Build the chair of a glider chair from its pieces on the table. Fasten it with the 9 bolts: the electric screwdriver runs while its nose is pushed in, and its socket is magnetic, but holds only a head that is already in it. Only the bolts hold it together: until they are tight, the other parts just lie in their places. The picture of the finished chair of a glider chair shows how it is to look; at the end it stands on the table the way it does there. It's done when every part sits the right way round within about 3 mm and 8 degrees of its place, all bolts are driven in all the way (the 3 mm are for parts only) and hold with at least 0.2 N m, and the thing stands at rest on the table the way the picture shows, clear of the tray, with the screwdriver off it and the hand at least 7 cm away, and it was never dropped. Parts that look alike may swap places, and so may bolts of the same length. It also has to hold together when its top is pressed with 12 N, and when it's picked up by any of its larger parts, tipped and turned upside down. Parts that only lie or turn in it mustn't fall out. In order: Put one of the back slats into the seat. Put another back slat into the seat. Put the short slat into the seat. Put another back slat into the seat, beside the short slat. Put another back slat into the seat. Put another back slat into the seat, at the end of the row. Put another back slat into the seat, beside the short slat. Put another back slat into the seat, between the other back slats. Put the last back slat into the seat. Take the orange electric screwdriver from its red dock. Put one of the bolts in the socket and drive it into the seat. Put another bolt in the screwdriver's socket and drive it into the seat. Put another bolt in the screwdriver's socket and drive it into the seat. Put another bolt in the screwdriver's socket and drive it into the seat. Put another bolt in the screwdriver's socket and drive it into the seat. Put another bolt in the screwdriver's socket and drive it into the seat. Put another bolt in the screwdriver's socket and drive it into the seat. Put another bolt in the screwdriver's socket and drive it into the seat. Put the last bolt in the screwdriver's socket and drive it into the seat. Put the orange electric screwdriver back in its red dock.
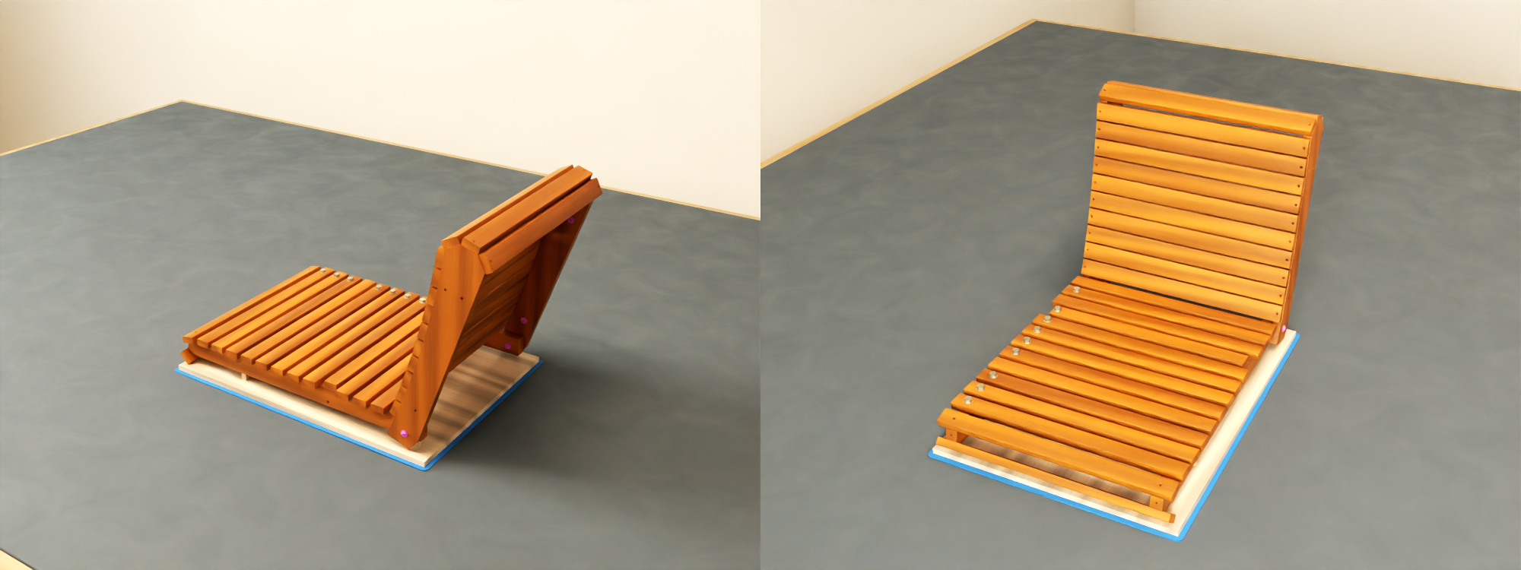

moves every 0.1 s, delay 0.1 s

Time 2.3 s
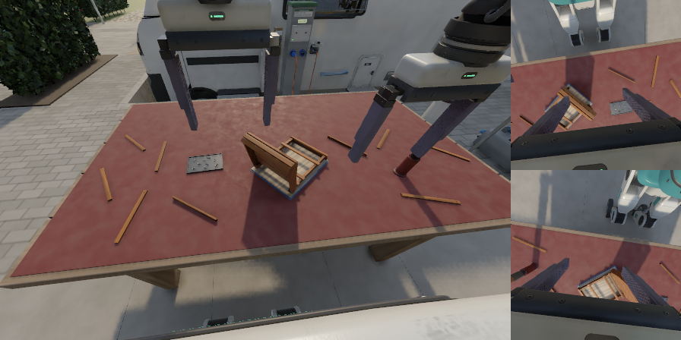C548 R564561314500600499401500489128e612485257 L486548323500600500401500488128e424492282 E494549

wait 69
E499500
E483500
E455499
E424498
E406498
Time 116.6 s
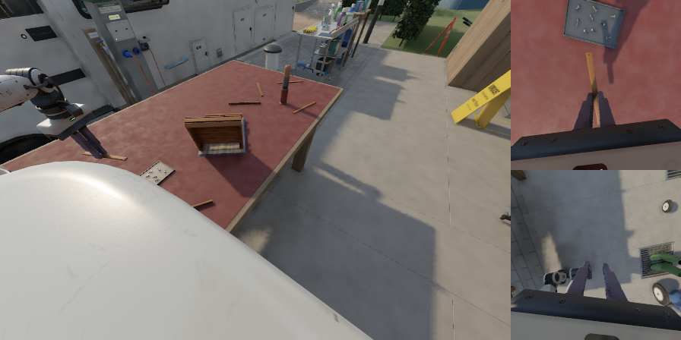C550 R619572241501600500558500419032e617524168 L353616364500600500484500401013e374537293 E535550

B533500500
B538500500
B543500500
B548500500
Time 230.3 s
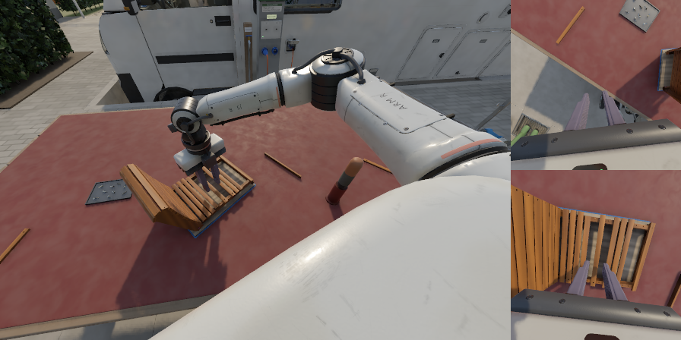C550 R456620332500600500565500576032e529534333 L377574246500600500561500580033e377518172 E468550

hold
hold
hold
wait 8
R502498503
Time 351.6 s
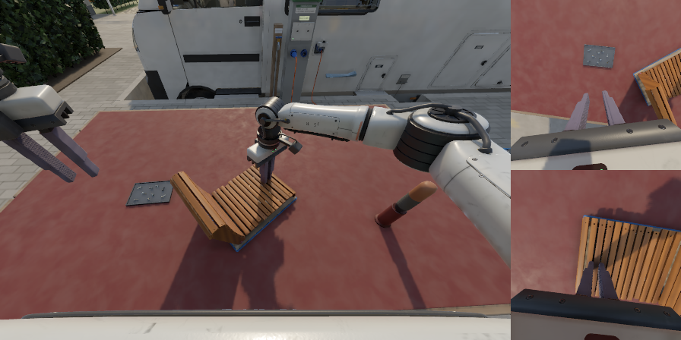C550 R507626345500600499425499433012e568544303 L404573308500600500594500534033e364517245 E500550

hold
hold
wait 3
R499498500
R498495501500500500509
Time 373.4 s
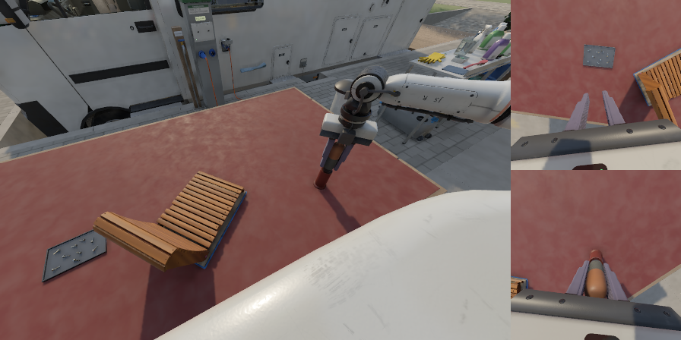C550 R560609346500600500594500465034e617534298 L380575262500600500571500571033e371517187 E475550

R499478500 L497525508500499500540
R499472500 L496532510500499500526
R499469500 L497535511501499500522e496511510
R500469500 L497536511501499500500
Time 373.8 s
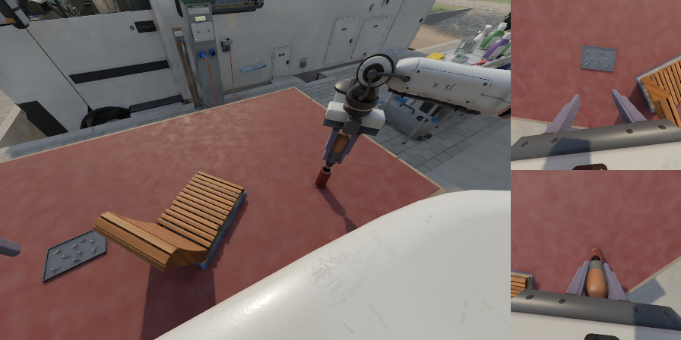C550 R559598346500600500594500465034e617532298 L379589266500600499570501572094e369520192 E475550

R499469500 L497536511501499500506
R496467500500498500500 L497537512
R491464500500495500500 L497538511500499500500
R483462498499491500500 L498538510e498513514
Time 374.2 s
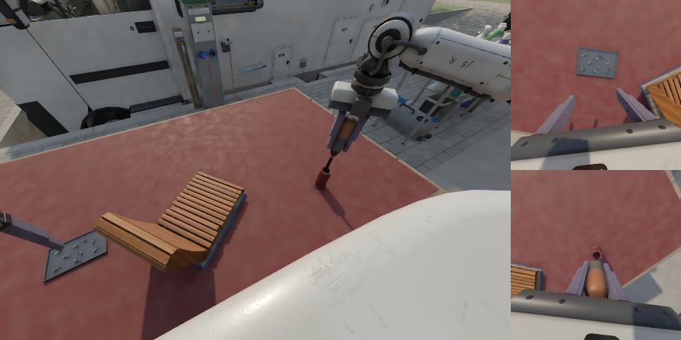C550 R557584346500600500595500468034e615530300 L378606271500600499569501573100e368524198 E475550

R475461497499488500500 L499537509501499500500
R468461495500486500500 L499535508
R464462494501485500500e476478520 L499532507
R462464494500485500500 L499526504501499501500
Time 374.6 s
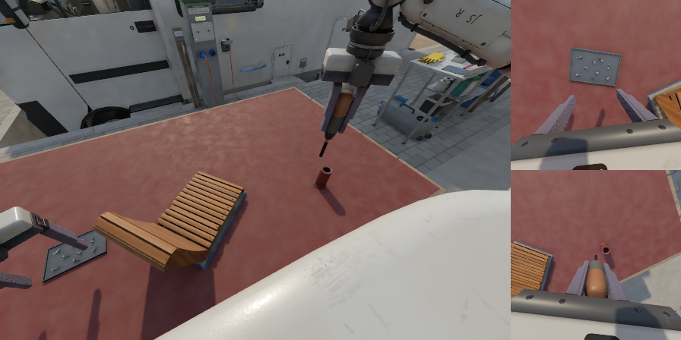C550 R547569344500600500599500485034e609525306 L377619274500600499568500573100e368527203 E475550

R461466494500485500500 L499518503
R464469495500487500500e471478515 L500510502
R468473496500489500500e475475509 L500505500
R477481497500492501500
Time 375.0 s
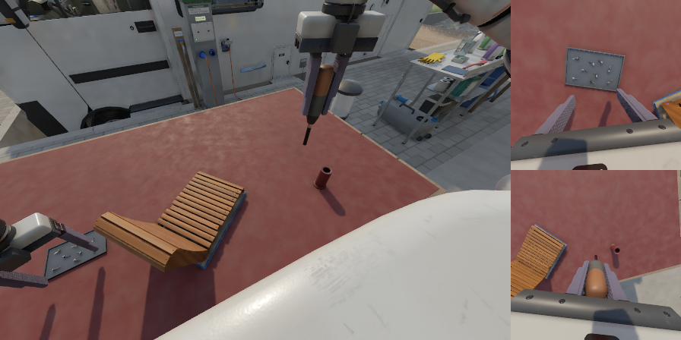C550 R531555342501600500600499506034e596515314 L377626275499600500567501574100e368529207 E475550

R486488498500495501500e490487500
R495494499
R499497500500499500500
hold
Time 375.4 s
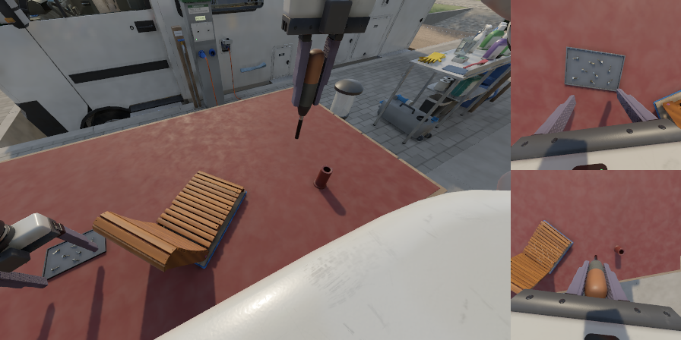C550 R526550341500600500599500513034e591508315 L377626275499600500567500574100e368529206 E475550

hold
hold
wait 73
L500500500500500499495
L499500501500502500500
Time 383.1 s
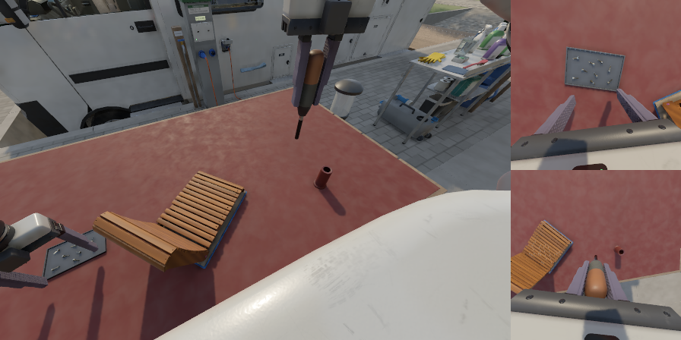C550 R526550341500600500599500513034e591508315 L377626275500600500567500574100e368529206 E475550

L498500501500506500479
L497500502500513500500e500497504
L495500503500520500473
L493501504500526501500
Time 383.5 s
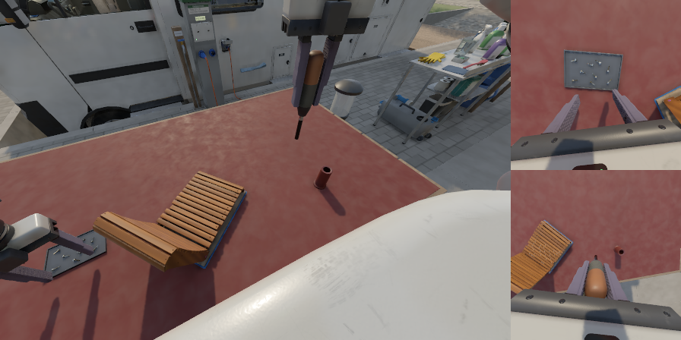C550 R526551341500600500599500513034e591509315 L376627275500600500574500567079e368530207 E475550

L491501504499531501478
L490499505499533501500
L490499505500534501482
L490499505500534501500
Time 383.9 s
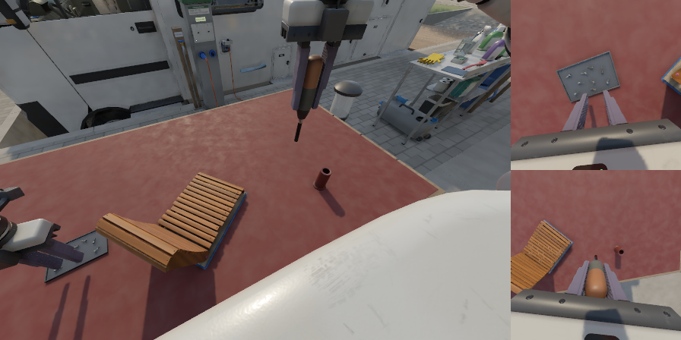C550 R526552341500600500599500513034e591509315 L372628278499600499597502522027e368531209 E475550

L490499506499534501492
L490499506499534501500e502497508
L490500505499534500500
L490500505499534500500
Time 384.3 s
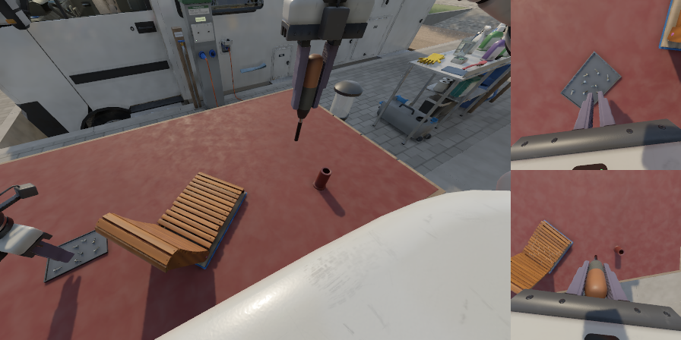C550 R526551341500600500599500513034e591509315 L369626280497600499597503477012e369529211 E475550

R499498499 L491500505499534501500
L490502505499534501500
L490502505498534501500
L491504505498533500500
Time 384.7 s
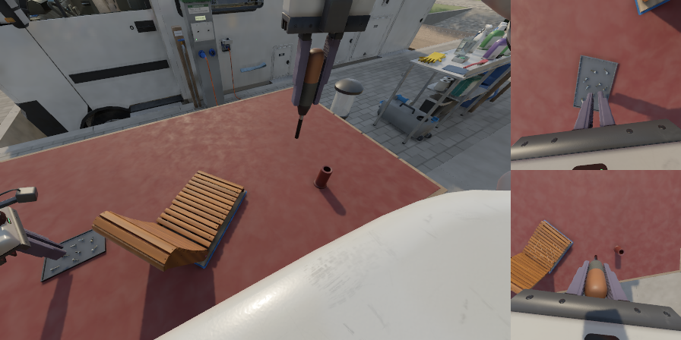C550 R525550341500600500599500513034e590508315 L364625282496600499574502432012e369529213 E475550

L492505505499532500500e501500507
L493506503499528501500
L495507502499522501500
L497507501499513500500
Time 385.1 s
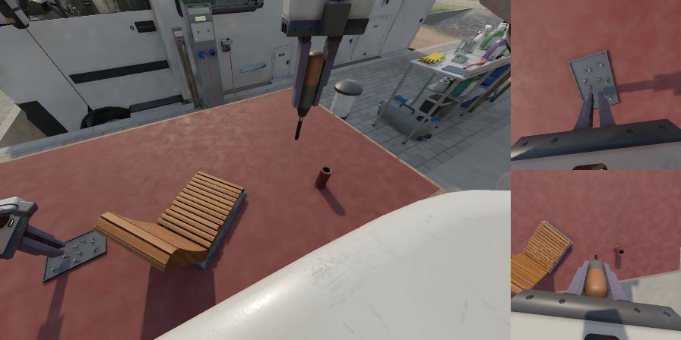C550 R525551341500600500599500513034e591509315 L361628284495600499535500406012e369531216 E475550

L499505501500506500500
hold
hold
L499500500500500500500
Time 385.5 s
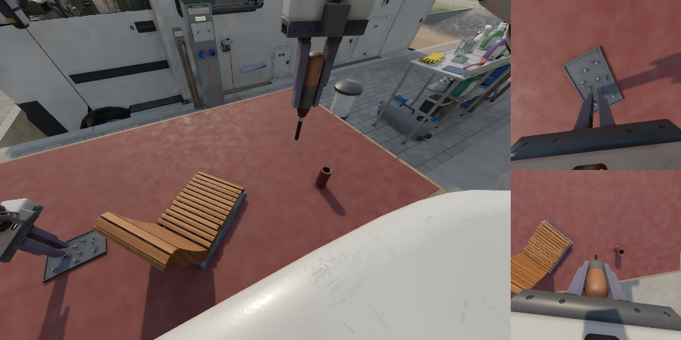C550 R525551341500600500599500513034e591509315 L360631284495600499523500403012e369532217 E475550

hold
hold
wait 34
L500501501500500500503
L500502504
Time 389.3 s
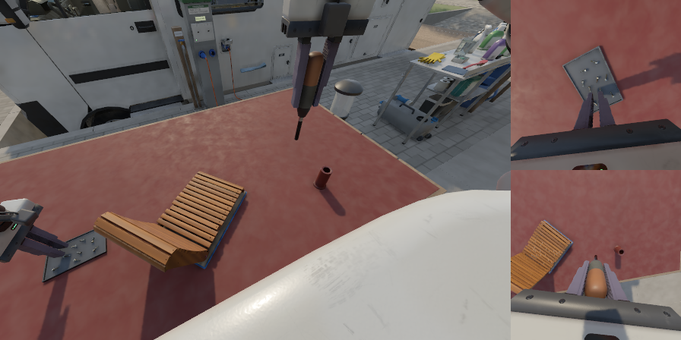C550 R525551341500600500599500513034e591509315 L360631284495600499523500403012e369532217 E475550

L500504507
L500507508
L500509507
L501508504500500500496
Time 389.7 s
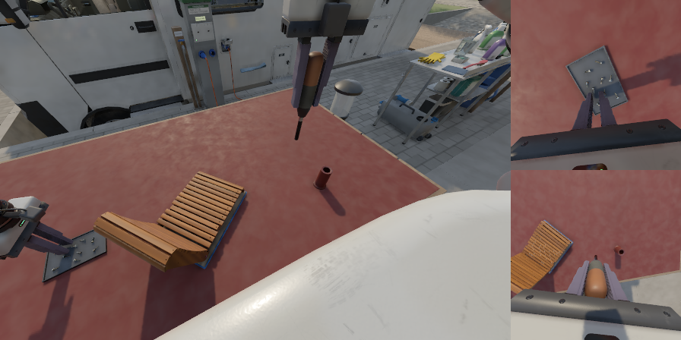C550 R525551341500600500599500513034e591509315 L360633287495600498522500403015e370533220 E475550

L501506501
L500504500
hold
L499503500
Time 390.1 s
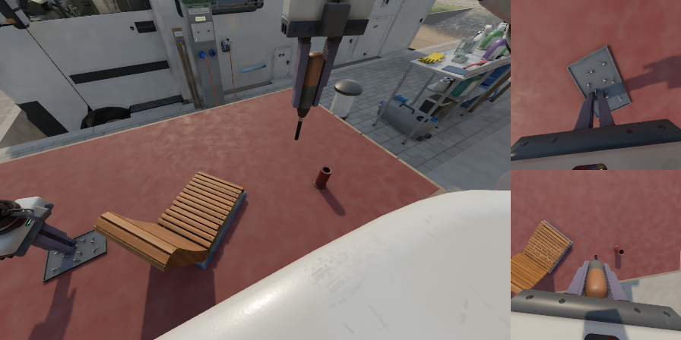C550 R525551341500600500599500513034e591509315 L360635288495600498522500403011e370535222 E475550

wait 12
L500503500500500501490
hold
L499503500500500500500
hold
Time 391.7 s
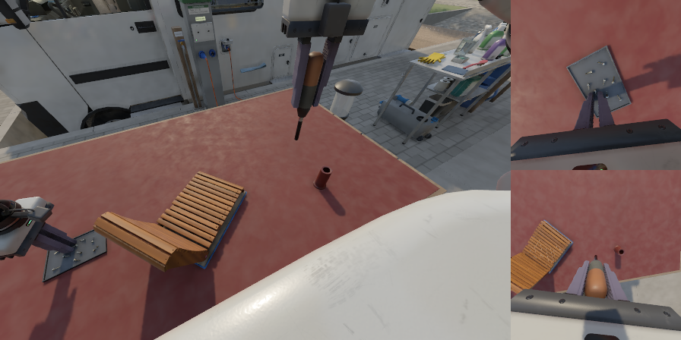C550 R525551341500600500599500513034e591509315 L360635288494600499522500403008e371534222 E475550

hold
hold
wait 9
R499499500 L500502499
R496498498500498500500 L500501499
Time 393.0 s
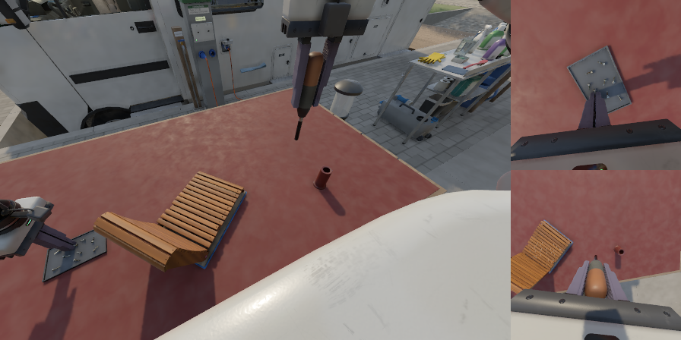C550 R525551341500600500599500513034e591509315 L360635289495600499522500403002e371535222 E475550

R492497496500495500500 L500499499
R485494492500491500500e490491501 L500494499
R478490489500487500500e485484500 L502488502
R472488486501484500500 L507484508
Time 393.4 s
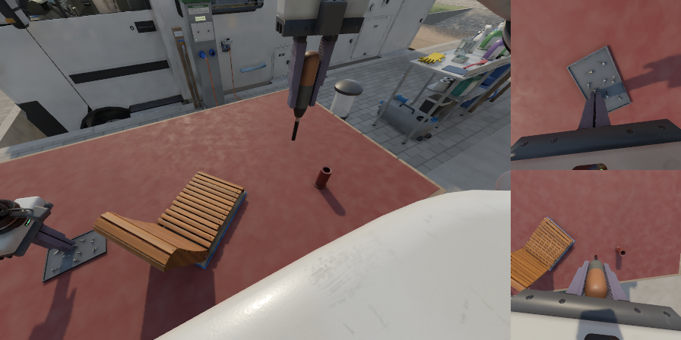C550 R522550339500600500598500521034e588507316 L360634288494600498522500403002e370534222 E475550

R468488485501482500500 L513481515
R467489484500481501500 L522479520
R467489484499481501500e474488503 L530478523
R468489484500481500500e473482498 L537478524
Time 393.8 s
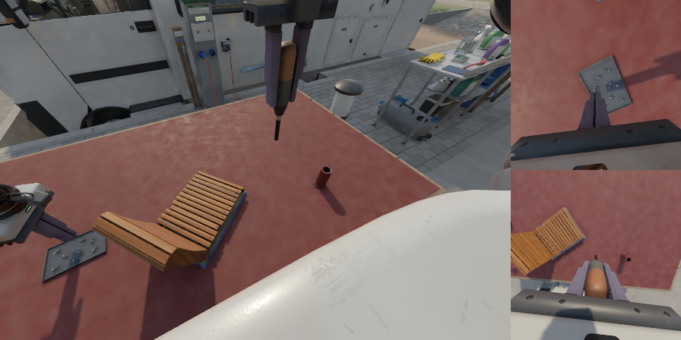C550 R509545333500600500589500546034e578501318 L366626294495600499522500403002e372531225 E475550

R468490484500481500500e473482497 L541479522500500499500e510486521
R467491484500481501500 L544479521502499497500
R467492485500481501500 L546479520503499495500
R469496486500483500500 L550481519505498490500
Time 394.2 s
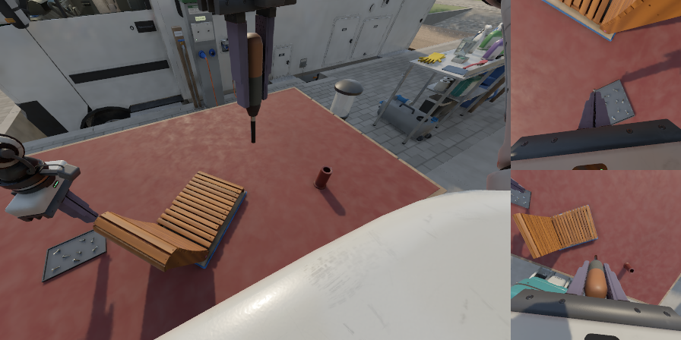C550 R493540325500600500570500572034e562494317 L385615305497600500523501403002e376525235 E475550

R472501488500484500500 L553481519508497485500
R480505491500488501500 L554481518510496481500
R488506493500492501500 L554481517511496479500
R494505496 L554481516511496477500e494508490
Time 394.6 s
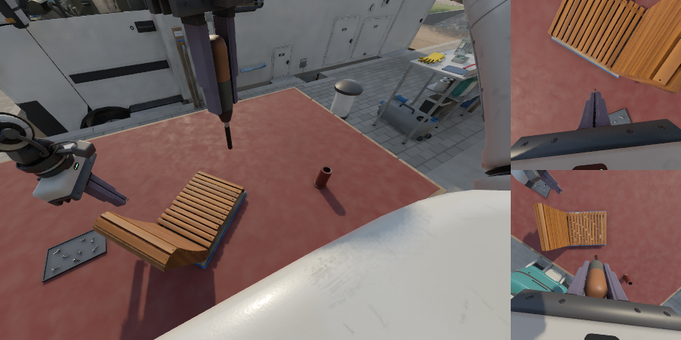C550 R483541321500600500554500584034e555494318 L405608312515598510528506404002e376525234 E475550

R497503498500499500500 L553479514510495477500
L553478512510495477500
R501500500 L554478511510496477500
L554477510510497476500
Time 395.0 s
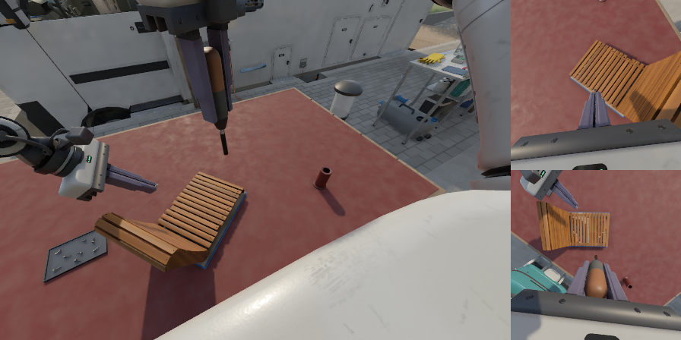C550 R481544320500600500551500586034e554495318 L432598319548583529538510408002e373532230 E475550

L553477509510497476500
L553477507510496476500e499520496
L554476504509497476500
L553477500509498476500
